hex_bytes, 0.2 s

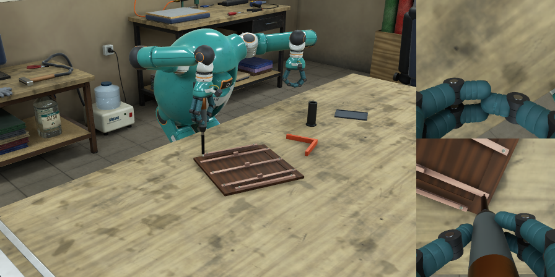R -24 628 1574, -3 100 -3, -66 -4 -75, 20, tips 0 -19 145, 12 17 146, -12 20 146. L 401 691 2136, -2 100 -2, -100 -2 -5, 0, tips 0 5 129, 12 -4 130, -12 -4 131. Base. Camera 813, 0 41 91, 100 1 0

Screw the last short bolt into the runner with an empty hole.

80580387E800800800F628008008008008008008008008007E57F680082B7CB7FEFFF800800800800800800800800800800800800
